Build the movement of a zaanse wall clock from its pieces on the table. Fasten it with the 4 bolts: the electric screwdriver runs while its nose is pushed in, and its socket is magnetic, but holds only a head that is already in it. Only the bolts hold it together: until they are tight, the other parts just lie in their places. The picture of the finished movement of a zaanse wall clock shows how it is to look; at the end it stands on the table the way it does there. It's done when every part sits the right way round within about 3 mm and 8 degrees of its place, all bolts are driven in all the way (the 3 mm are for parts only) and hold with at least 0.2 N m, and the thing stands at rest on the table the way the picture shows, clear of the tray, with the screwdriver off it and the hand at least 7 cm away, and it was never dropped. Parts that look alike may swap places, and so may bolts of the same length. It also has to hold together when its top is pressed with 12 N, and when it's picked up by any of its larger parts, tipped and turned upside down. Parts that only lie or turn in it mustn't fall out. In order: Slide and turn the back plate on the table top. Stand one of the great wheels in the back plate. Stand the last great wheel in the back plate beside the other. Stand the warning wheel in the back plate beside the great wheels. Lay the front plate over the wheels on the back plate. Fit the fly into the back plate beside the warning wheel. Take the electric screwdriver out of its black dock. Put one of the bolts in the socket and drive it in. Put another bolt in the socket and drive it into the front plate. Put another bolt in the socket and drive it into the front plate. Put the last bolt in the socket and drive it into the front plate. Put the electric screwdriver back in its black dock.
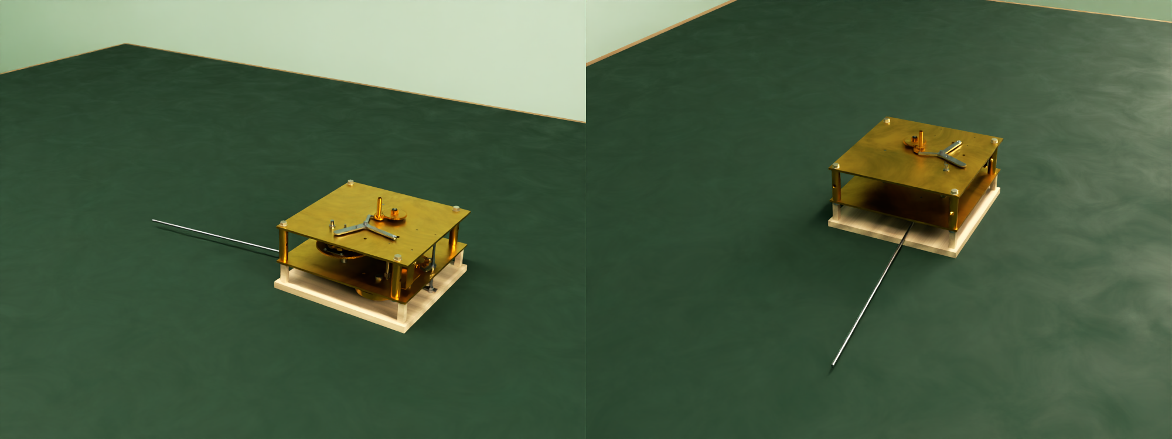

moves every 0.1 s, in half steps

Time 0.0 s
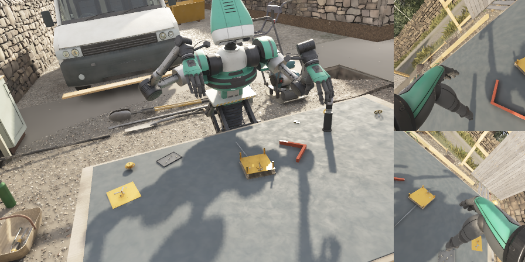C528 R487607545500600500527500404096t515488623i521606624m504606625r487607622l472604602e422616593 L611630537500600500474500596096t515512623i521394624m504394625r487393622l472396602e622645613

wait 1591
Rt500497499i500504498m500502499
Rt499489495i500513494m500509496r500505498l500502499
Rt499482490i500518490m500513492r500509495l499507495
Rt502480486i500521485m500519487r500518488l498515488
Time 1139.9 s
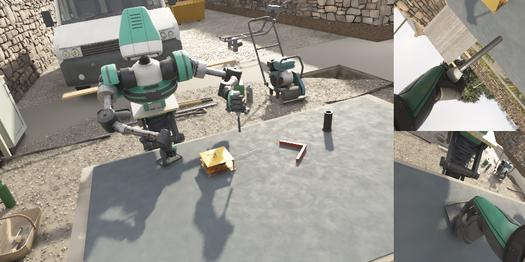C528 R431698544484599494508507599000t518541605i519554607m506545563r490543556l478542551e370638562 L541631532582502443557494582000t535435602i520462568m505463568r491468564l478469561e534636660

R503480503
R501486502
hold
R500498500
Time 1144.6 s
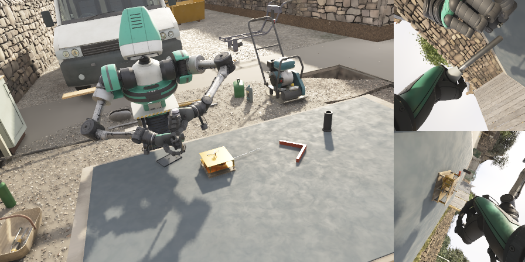C528 R459667510556529423581502559000t518541606i519554607m506545563r490543556l478542551e340654573 L460629493487502401599494487000t535435602i520462568m506463568r491468564l478469561e521601612

R515504481 Lm499494489e497494497
R509502488499502498500 L500502502
R506498493 Lr499491490
R502498499
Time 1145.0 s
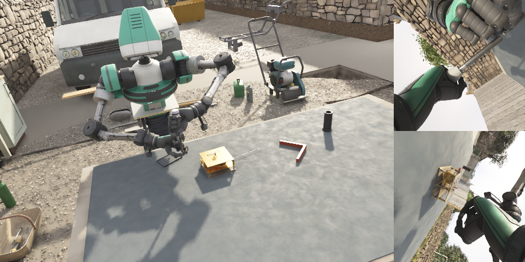C528 R461667508556527421581500558000t518541606i519554607m506545563r490543556l478542551e343655573 L459629493488502401599494487000t535435602i520462568m505463568r491468564l478469561e521601611

L500498502
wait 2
Lr499490491
Rt500503498i500497499 Lm500494489
Rt500502498i500498499
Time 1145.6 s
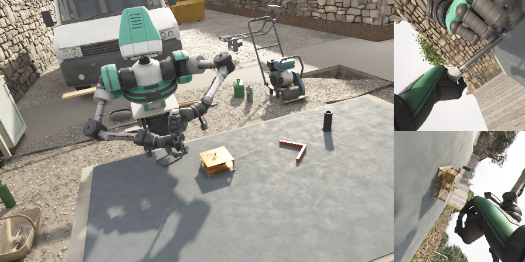C528 R461667508556527422581500558000t518541606i519554607m506545563r490543556l478542551e343655573 L459629493488502401599494487000t535435602i520462568m505463568r491468564l478469561e521601611

Rm500500502r500499501l500499501
Rt500501499i500499500m500500503r500499502l501499502 Li502494488
Rm500499504r500499503l501499503
Rr500499503l501499503
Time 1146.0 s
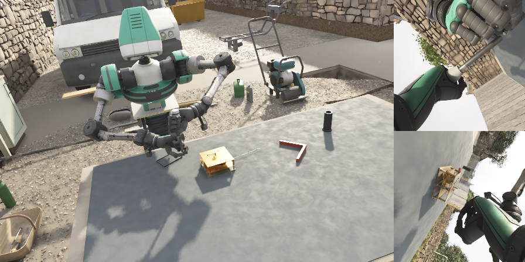C528 R461667508556527422581501558000t518541606i519554608m506544566r490542559l479541553e343655573 L459629493488502401599494487000t535435602i520462568m505463568r491468564l478469561e521601611

Rm500500503r500499503
Rl500500502
Rm500500502r500499502 Lm501493489
Rt500501500m500500502l500500501 Li501494488
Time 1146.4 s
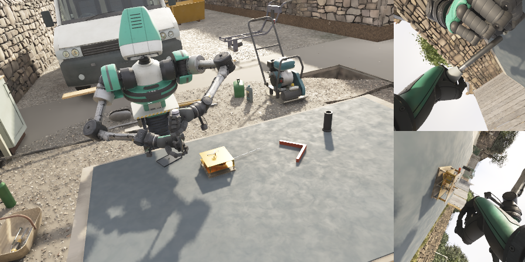C528 R461667508556527421581501558000t518541606i519554608m507544569r490541562l479540556e343655573 L459629493488502401599494487000t535435602i520462568m506463568r491468564l478469561e521601611

Rl500499501
Rr500500501
Rm500500501
Lm500494489
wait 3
Lm499494489
hold
hold
Lt499496497
hold
hold
Li500494488
Rl500500501
hold
hold
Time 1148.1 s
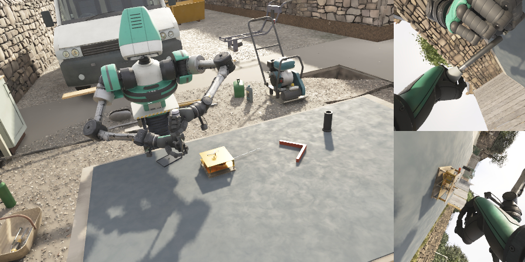C528 R461667508556527422581501558000t518541606i519554608m507544570r490541563l478539557e343655573 L459629493488502401599494487000t535434602i520462568m506463568r491468564l478469561e521601611

Lm500493489
hold
hold
Li501494489
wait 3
Lm501494489
hold
L500498502500502500500
L496498501500506500500
L493498502500512498500t499496498
L489498503502520499500i501494488
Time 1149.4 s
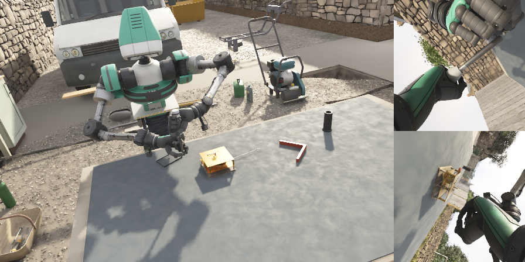C528 R461667508556527421581501558000t518541606i519554608m507544570r490541563l478539557e343655573 L459629493483502401598494483000t535434602i520462568m506463568r491468564l478469561e520600611

L486498505502526499500m500493489
L484500506502530499500
L482500506503530497500
L483500504503530497500
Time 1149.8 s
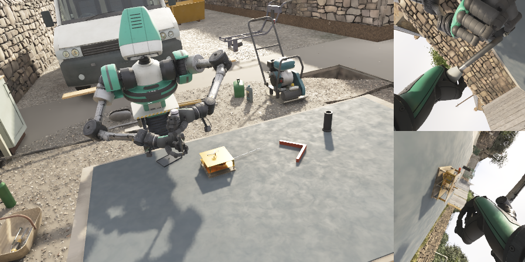C528 R461667508556527421581501558000t518541606i519554608m507544570r490541563l478539557e343655573 L455629494464503407593493464000t535435602i520462568m506463568r491468564l478469561e515596606

L484500504502528499500m499494489
L487500503502524499500
L491500502500516498500
L496500501500508498500
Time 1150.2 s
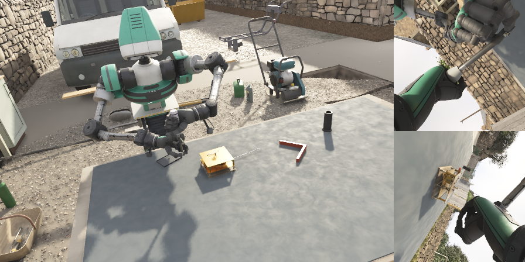C528 R461667508556527421581501558000t518541606i519554608m507544570r490541563l478539557e343655573 L452630495449504414586492449000t535435602i520462568m505463568r491468564l478469561e510597602

L498498501i502494489r499490492
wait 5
Li501494488r499490491
Lm500493489
hold
hold
hold
hold
Lr498491491
Lt498496497
hold
Li500494488
hold
hold
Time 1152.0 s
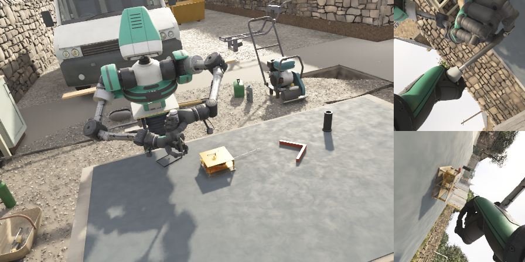C528 R461667508556527422581501558000t518541606i519554608m507544570r490541563l478539557e343655573 L451630495449504414585492448000t535435601i520462568m505463568r491468564l478469561e509597601

hold
Lr499490491
hold
Li501494488
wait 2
Lr499491491
hold
L500500502m501494489
L500502502i502494488
L502502500
L502502500
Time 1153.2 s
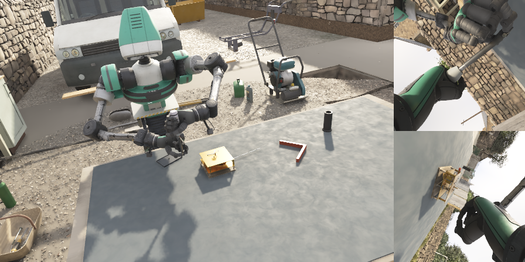C528 R461667508556527422581501558000t518541606i519554608m507544570r490541563l478539557e343655573 L452630495449504414585492448000t535435602i520462568m506463568r491468564l478469561e510598601

L501504502t499496498
Lm500494489r500490490
hold
hold
L500500500t499496498
